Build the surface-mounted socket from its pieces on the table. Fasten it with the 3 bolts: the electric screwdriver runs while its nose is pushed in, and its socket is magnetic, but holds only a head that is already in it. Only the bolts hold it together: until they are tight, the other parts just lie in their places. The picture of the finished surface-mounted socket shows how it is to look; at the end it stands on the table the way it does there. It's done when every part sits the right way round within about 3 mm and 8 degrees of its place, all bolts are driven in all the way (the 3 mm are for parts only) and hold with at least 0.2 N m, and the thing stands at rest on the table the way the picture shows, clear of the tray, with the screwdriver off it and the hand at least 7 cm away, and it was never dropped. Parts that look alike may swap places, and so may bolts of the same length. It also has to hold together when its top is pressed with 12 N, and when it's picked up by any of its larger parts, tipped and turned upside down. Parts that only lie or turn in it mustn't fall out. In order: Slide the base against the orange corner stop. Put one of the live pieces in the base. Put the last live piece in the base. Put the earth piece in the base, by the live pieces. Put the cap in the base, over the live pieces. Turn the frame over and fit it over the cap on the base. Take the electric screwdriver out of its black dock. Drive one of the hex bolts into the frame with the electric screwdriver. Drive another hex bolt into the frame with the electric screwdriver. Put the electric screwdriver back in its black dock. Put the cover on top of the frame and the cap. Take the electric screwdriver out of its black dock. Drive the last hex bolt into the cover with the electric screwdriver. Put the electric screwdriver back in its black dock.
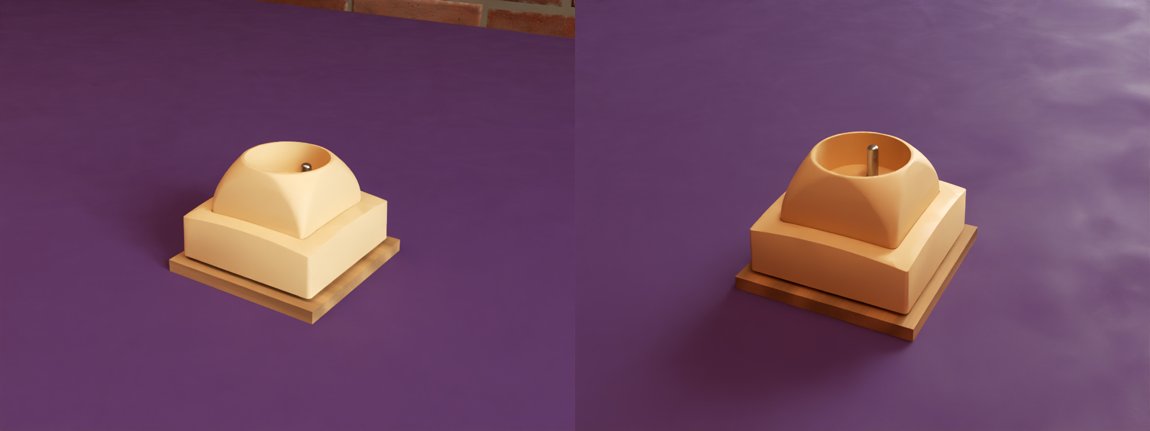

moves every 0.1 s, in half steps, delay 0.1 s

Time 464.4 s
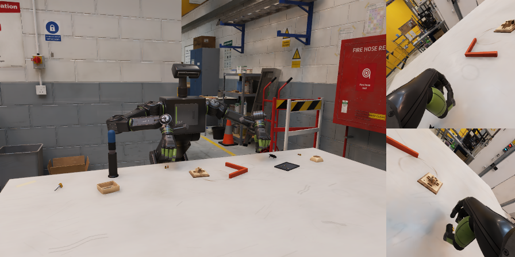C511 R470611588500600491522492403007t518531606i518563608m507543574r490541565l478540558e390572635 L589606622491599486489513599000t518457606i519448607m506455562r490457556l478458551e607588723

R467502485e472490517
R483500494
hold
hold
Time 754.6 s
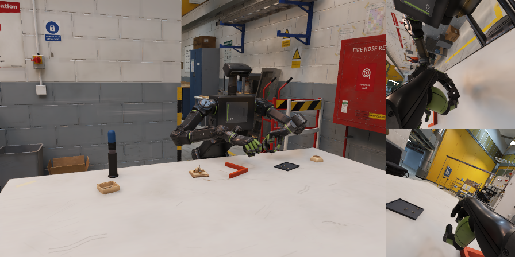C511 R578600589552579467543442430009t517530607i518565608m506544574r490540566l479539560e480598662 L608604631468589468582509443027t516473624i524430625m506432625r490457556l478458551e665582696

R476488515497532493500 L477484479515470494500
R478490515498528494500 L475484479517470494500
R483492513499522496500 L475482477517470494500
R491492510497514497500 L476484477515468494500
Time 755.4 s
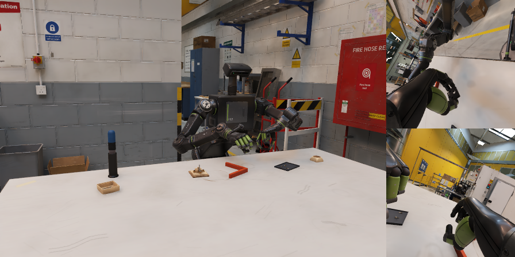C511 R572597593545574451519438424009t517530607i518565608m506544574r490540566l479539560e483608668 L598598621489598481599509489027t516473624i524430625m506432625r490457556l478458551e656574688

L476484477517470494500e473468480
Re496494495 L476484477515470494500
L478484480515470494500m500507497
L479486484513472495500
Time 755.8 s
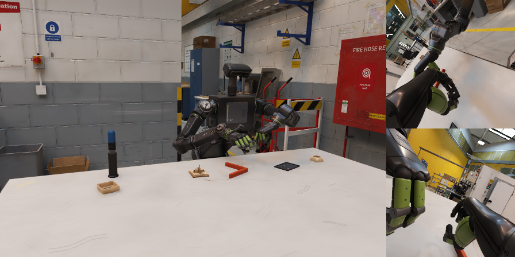C511 R572597593545574451519438424009t517530607i518565608m506544574r490540566l479539560e482607667 L593596616497600493599504513027t516473624i524430625m506432625r490457556l478458551e650567684

L484490487509480497500
L490492491506486498500t500491498
L497494497
L499496503500498500500
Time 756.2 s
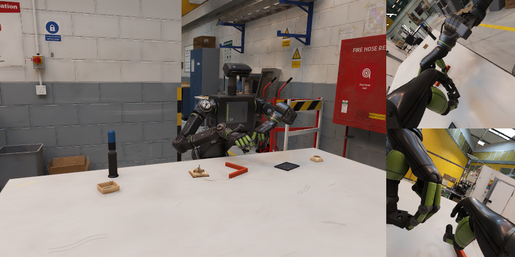C511 R572597593545574451519438424009t517530607i518565608m506544574r490540566l479539560e482607667 L590594613500600499596500527027t516473624i524430625m507432625r490457556l478458551e646564682

Lm499506498
hold
hold
L501498502m500506498 B500497500
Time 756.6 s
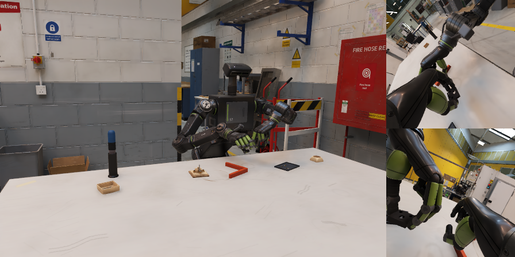C511 R572597593545574451519438424009t517530607i518565608m506544574r490540566l479539560e482607667 L590594613500600499596500527027t516473624i524430625m506432625r490457556l478458551e646564682

B501491500
B503481500
B504472500
B505463500
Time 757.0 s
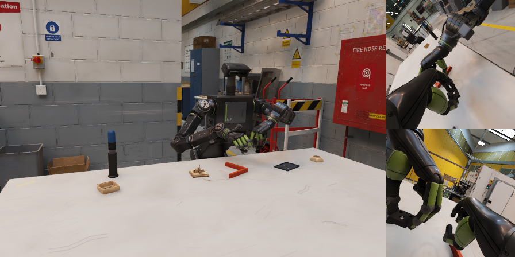C511 R566597590545575451519438424009t517530607i518565608m506544574r490540566l479539560e476607664 L584594610500600499596501527027t516473624i524430625m506432625r490457556l478458551e639564678

B506456500
B506449500
B507444500
R499498503 B508440500
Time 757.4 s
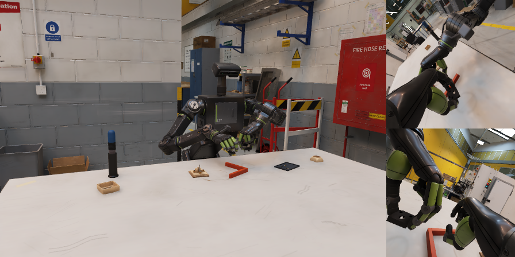C511 R547597579545574451519438424009t517530607i518565608m506544574r490540566l479539560e457607654 L564594600500600499596500527027t516473624i524430625m506432625r490457556l478458551e620564668

B508438500
B508436500
B508437501
B508439501
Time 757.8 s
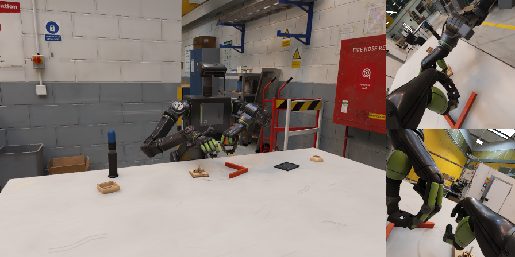C511 R522598566546574451519438424009t517530607i518565608m506544574r490540566l479539560e433607641 L540594587500600499596500527027t516473624i524430625m506432625r490457556l478458551e596564655

B508442500
B507446500
B506452500
Lt499491498 B505460500
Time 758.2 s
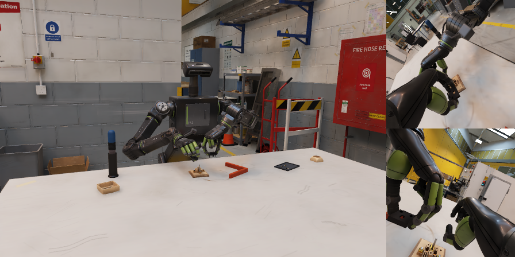C511 R501598555546574451519438424009t517530607i518565608m506544574r490540566l479539560e412607630 L519594575500600499596500527027t516473624i524430625m506432625r490457556l478458551e575565644

B504468500
B503476500
Lt500491498 B502485500
hold
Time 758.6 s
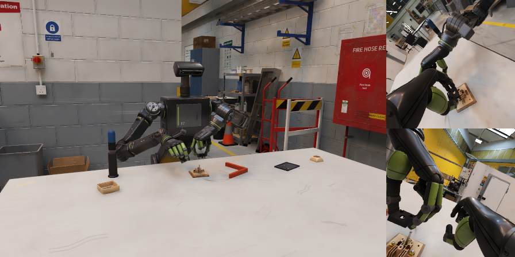C511 R492598550546574451519438424009t517530607i518565608m506544574r490540566l479539560e402607624 L509594570500600499596500527027t515473624i524430625m506432625r490457556l478458551e566565639

hold
hold
hold
hold
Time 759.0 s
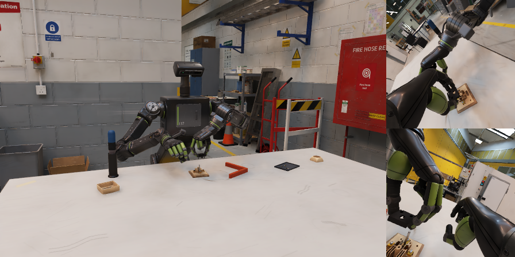C511 R492597550545574451520438424009t517530607i518565608m506544574r490540566l479539560e402607624 L510594571500600499596500527027t515473624i524430625m506432625r490457556l478458551e566565639

L498498501
hold
hold
hold
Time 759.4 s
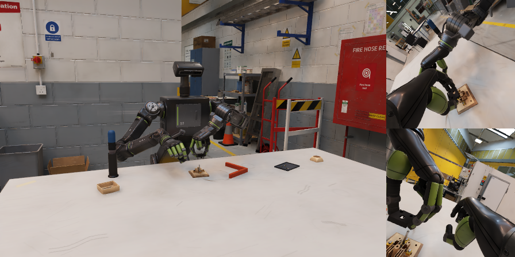C511 R492598550545574451519438424009t517530607i518565608m506544574r490540566l479539560e402607625 L509594570500600499596500527027t515473624i524430625m506432625r490457556l478458551e565564639

hold
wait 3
Lt501491498
Li499503499
hold
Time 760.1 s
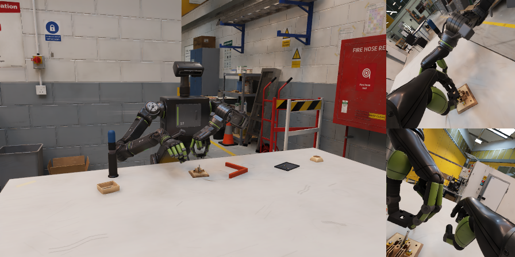C511 R492597550545574451519438424009t517530607i518565608m506544574r490540566l479539560e402607624 L509594570500600499596500527027t515473624i524430625m506432625r490457556l478458551e565564639

Lt500491498
Li500502499
hold
hold
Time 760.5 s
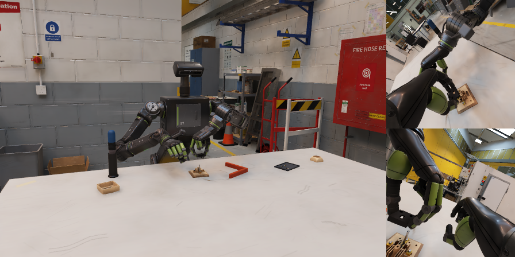C511 R492597550545574451519438424009t517530607i518565608m506544574r490540566l479539560e402607624 L509594570500600499596500527027t515473624i523430625m506432625r490457556l478458551e565564639

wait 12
Lt499491498
hold
hold
Lt500491498
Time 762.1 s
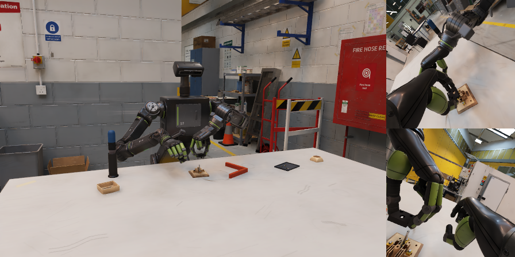C511 R492597550545574451519438424009t517530607i518565608m506544574r490540566l479539560e402607624 L509594570500600499596500527027t515473624i523430625m506432625r490457556l478458551e565564639

Li500502500
hold
hold
hold
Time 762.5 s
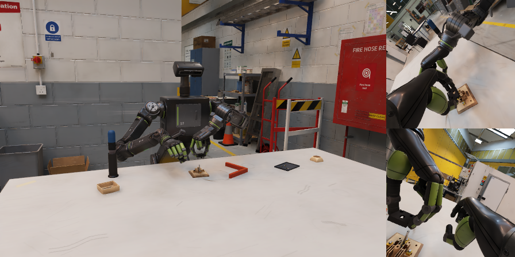C511 R492597550545574451519438424009t517530607i518565608m506544574r490540566l479539560e402607624 L509594570500600499596500527027t515473624i524430625m506432625r490457556l478458551e565564639

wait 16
Lt501491498
hold
hold
Lt500490498i500503500
hold
